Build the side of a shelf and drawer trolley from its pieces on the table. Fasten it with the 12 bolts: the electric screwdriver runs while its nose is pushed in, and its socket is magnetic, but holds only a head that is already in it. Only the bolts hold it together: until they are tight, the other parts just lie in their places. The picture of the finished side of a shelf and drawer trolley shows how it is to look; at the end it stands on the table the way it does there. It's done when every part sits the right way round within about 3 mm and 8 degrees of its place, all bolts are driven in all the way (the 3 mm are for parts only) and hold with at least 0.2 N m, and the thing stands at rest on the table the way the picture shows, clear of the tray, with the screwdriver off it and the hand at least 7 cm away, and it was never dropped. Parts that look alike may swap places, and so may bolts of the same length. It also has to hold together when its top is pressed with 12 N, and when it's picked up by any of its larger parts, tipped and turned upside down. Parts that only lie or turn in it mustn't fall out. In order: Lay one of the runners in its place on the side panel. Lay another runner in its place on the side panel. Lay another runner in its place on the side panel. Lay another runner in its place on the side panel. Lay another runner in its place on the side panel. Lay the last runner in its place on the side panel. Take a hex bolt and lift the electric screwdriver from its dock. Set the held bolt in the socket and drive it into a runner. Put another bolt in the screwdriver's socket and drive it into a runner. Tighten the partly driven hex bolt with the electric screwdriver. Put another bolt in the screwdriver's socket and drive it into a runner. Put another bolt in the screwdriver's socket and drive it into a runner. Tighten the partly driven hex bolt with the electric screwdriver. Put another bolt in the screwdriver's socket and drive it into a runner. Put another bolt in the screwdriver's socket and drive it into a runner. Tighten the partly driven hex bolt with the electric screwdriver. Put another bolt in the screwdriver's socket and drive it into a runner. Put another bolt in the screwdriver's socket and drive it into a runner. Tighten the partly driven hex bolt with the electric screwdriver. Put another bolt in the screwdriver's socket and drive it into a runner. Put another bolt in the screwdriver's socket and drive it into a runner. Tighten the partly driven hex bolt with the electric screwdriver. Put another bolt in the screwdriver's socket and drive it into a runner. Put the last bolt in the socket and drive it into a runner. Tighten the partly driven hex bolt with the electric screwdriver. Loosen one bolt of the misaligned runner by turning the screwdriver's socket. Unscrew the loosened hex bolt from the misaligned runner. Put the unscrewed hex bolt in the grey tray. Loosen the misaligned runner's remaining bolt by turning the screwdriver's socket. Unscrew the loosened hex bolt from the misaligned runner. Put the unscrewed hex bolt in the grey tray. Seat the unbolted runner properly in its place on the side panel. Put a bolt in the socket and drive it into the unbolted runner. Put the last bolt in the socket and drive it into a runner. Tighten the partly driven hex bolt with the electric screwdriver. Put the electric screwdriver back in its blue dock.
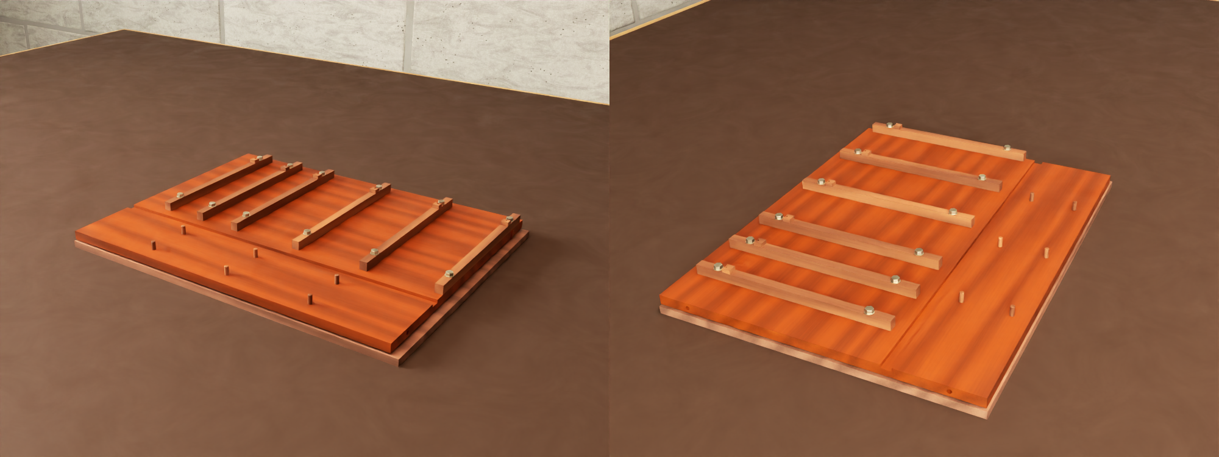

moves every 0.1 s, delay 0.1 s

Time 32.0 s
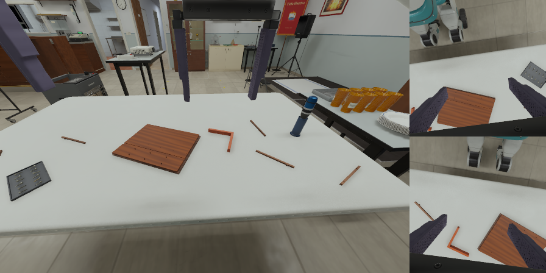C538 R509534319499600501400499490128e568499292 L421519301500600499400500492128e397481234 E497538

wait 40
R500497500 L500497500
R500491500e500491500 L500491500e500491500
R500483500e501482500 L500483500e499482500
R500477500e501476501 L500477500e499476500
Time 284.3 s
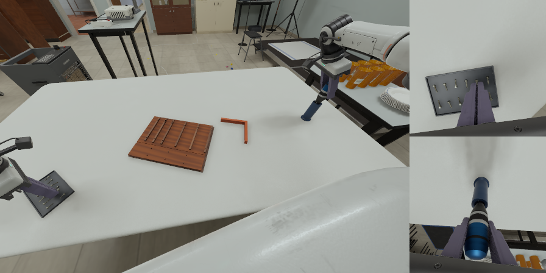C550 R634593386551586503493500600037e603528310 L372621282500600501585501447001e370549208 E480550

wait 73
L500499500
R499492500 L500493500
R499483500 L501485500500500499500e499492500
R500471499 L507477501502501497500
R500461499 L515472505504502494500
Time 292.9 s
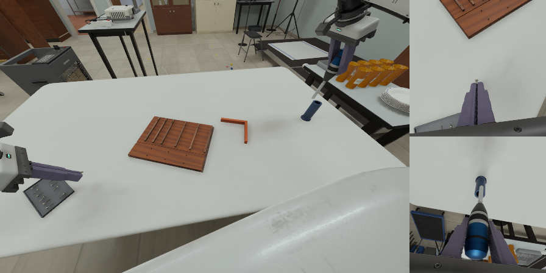C550 R620564383549586515472499596037e608517304 L398609293534590526576490436001e370547202 E480550

R454499491500482501500 L537495515512503487500
R455499491500482501500 L536495515512503487500
R455498492499481500500 L535495514513503487500
R455498492499481500500 L535495514513503487500e501507500
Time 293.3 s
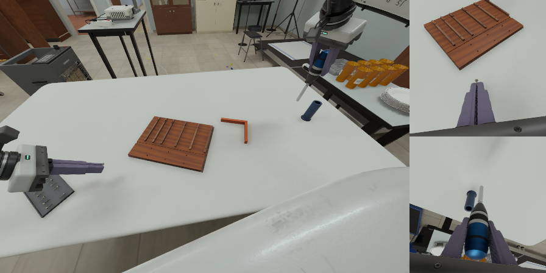C550 R600564378543586528446499584037e613518300 L414607299553575539570488430001e370550201 E480550

R454498492500481501500 L535495513513503488500
R454498492500482501500e497494500 L535494512513503488500
R453498494499482500500 L535493512513503488500
R452498495499481500500 L535493512513502488500
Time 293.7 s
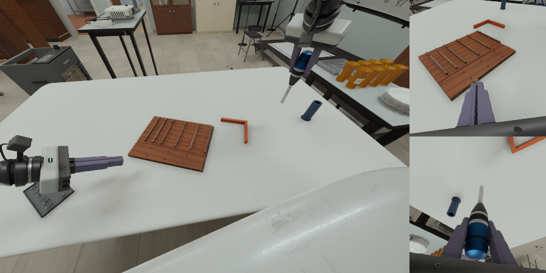C550 R581563374533586539424499565037e612517300 L429605306567555550564490424001e371555202 E480550

R450498495500481501500 L535493512514501488500
R450497494500481501500 L535493512514501488500
R448497495500481500500e485489509 L532494511513502488500
R447497496500482500500 L528495510511501490500
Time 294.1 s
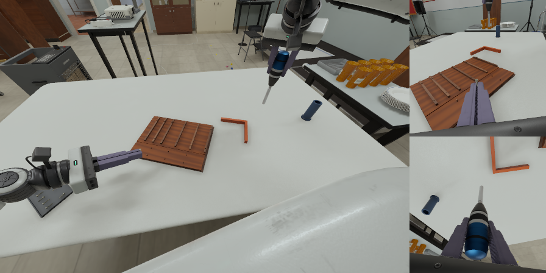C550 R559562372520586547408500540037e608514303 L445603312576531557561496421001e374566205 E480550

R447497495500482500500 L521496508509500492500
R448497493500481501500 L514497505506500495500e513523501
R449497492500481501500 L507498502503500497500
R450497491500481500500 L502499501501500499500
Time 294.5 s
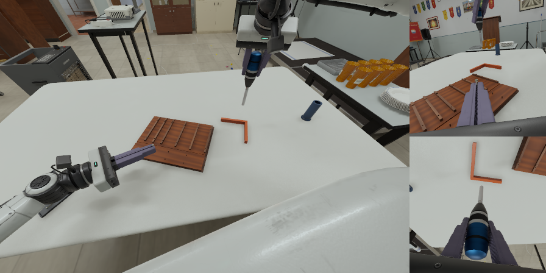C550 R536562369506586550401500513037e599510307 L455602316580513559560499420001e380578207 E480550

R451498488500481500500e482493507
R454497485500482501500
R455496482500482501500
R456497481500481500500
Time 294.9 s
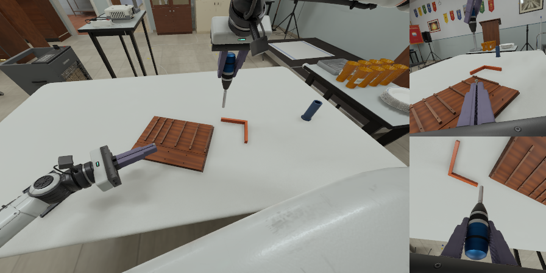C550 R515561364492586550401500484037e591507311 L455601316580512559560499420001e381580207 E480550

R456498478500481500500e484495505
R458498475500481501500
R459497473501481501500
R460497471500482500500
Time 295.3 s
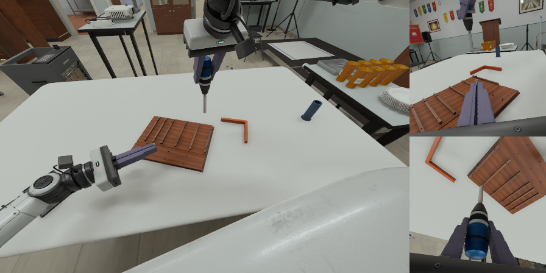C550 R496560354477586546410500456037e583505313 L455601316580512559560500420001e381579207 E480550

R461497470500482500500e482495504
R463499470500481500500
R463500470500481500500
R462500470500481500500
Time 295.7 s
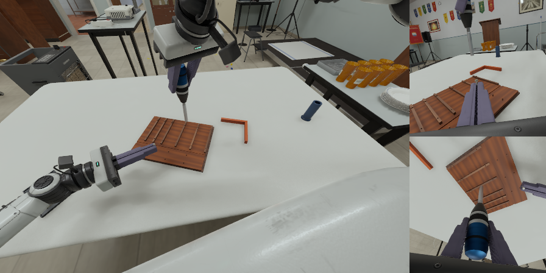C550 R479560341466586538426500432037e575504315 L455602316580512559560500420001e381580207 E480550

R462498470500481501500e478499503
R463497470500482501500
R468500473500484500500
R473504478500486500500
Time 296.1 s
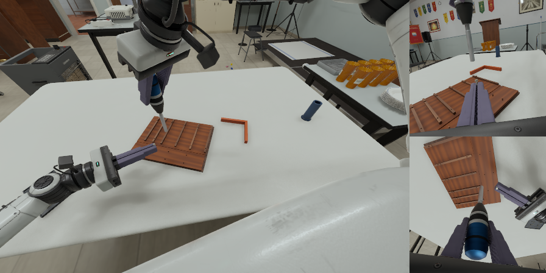C550 R462560327456586526449500414037e564504317 L455602316580512559560500420001e381580207 E480550

R483510485500491501500
R492514492500496501500
R498511497
hold
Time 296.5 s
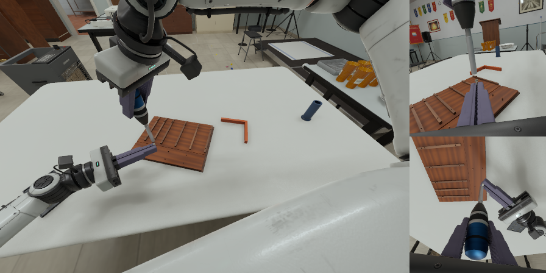C550 R454564320453586520462500408037e558506318 L455601316580512559560500420001e381579207 E480550

hold
hold
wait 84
R500500499
R500502499
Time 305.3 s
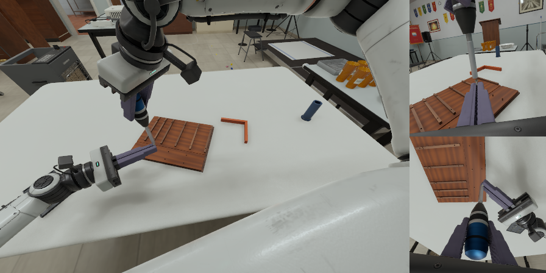C550 R454565320453586520462500408037e558507318 L455601316580512559560500420001e381580207 E480550

R500503499500501500500
R500502499500503500500
R501501500500505500500
R501501500500507500500
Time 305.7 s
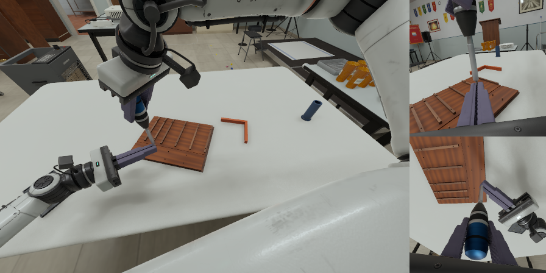C550 R454567320453586521459500409037e558507318 L455602316580512559560499420001e381580207 E480550

R501501501500512500500e492489495
R502501502500516500500 L500498500
R502501501500518500500
R502501501500519500500
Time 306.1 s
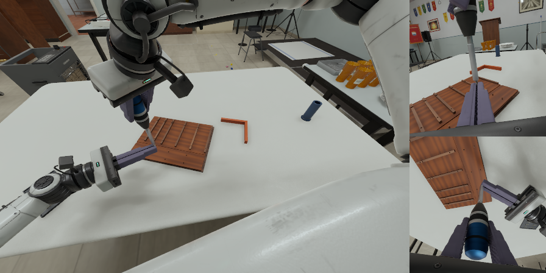C550 R455567320458586530441500419037e555503317 L455602316580513559560499420001e381579207 E480550

R502501502500519500500
R502501502500519500500
R502501502499519500500
R502501501500518500500
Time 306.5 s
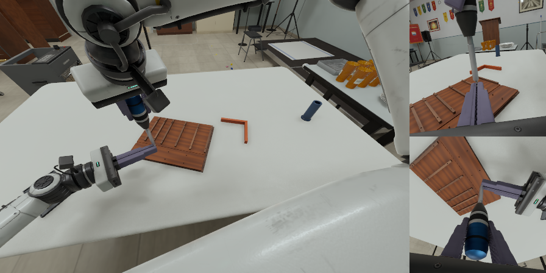C550 R455567321469586541420500440037e547499313 L455602316580513559560500420001e381579207 E480550

R502501501500518500500
R503501501500519500500
R503500500500519500500e481493490
R503500500500518500500
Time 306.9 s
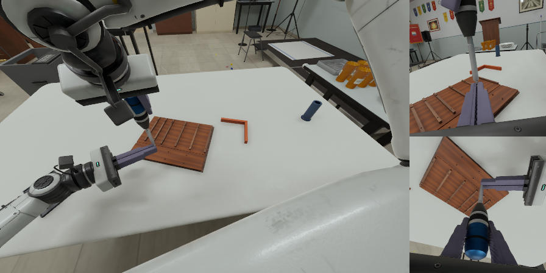C550 R456567321482586548406500465037e539496309 L455602316580513559560500420001e381579207 E480550

R502501500500518500500
R503501500500518500500
R502500500500518500500
R502500500500518500500
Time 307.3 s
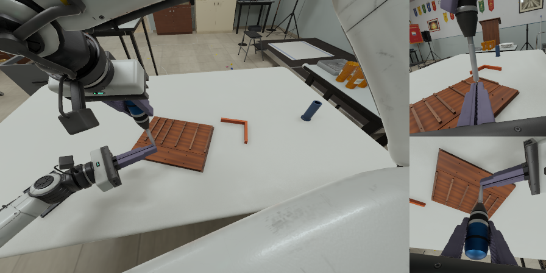C550 R457567321496586551400500493037e531495305 L455602316580513559560500420001e381579207 E480550

R502501500500516500500
R502501499500511501500
R501500500500500501500
R499499500500491500500
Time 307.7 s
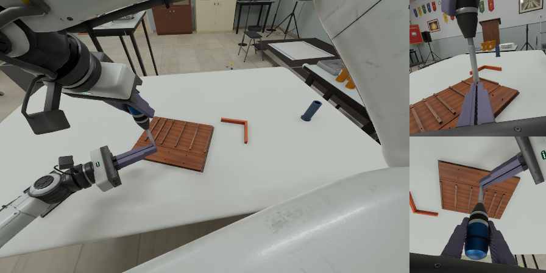C550 R458568320506586551401500513037e525495302 L455602316580512559560500420001e381580207 E480550

R499499500500491500500
hold
hold
hold
